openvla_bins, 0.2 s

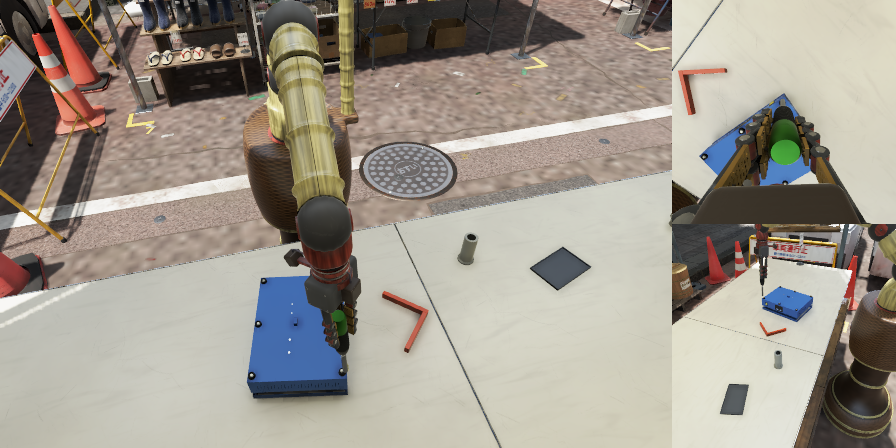R 6 205 786, 8 74 67, -51 60 -61, 30. Base. Camera 961, -4 -71 -70

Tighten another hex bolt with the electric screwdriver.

116 126 133 126 138 118 0 128 128 128
